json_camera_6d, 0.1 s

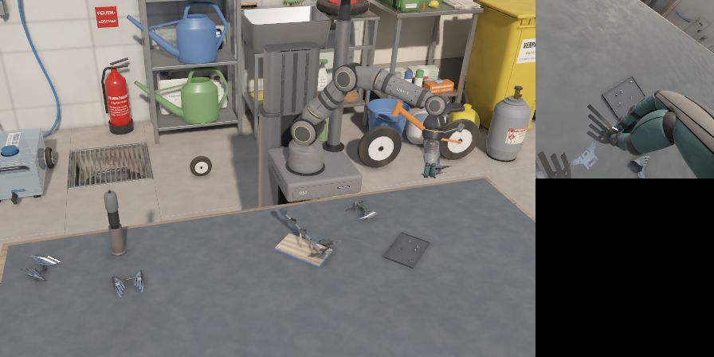R 514 -17 1773, 11 67 73, -36 72 -60, 0, tips 14 33 104, 18 44 105, 4 45 105. Base. Camera 1843, 1 -86 -52
{"arm": {"position": [0.514, -0.017, 1.773], "rotation": [0.927, 0.195, -0.319, -0.357, 0.716, -0.600], "gripper": 0.000, "thumb": [0.014, 0.033, 0.104], "index": [0.018, 0.044, 0.105], "middle": [0.004, 0.045, 0.105]}, "base": [0.000, 0.000, 0.000]}

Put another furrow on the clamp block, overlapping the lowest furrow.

{"arm": {"position": [0.454, -0.003, 1.747], "rotation": [0.925, 0.170, -0.339, -0.353, 0.713, -0.606], "gripper": 0.000, "thumb": [0.015, 0.043, 0.101], "index": [0.017, 0.037, 0.102], "middle": [0.004, 0.043, 0.103]}, "base": [0.000, 0.000, 0.000]}
